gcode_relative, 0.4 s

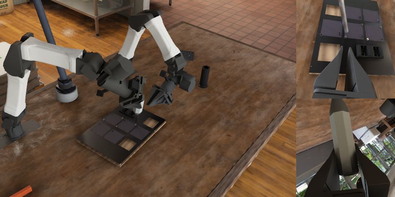R 455 1 205, 39 69 -61, -53 71 46, 34. L 390 141 88, 1 -86 -50, -100 -1 0, 12. Camera 1034 -653 883, -51 62 -60, 75 66 4

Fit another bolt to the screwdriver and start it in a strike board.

T1 G91 G1 X0.4 Y0.0 Z0.5 A0.0 B0.0 C0.0 S23.8
T2 G91 G1 X0.3 Y0.2 Z-0.1 A0.0 B0.0 C0.0 S14.8
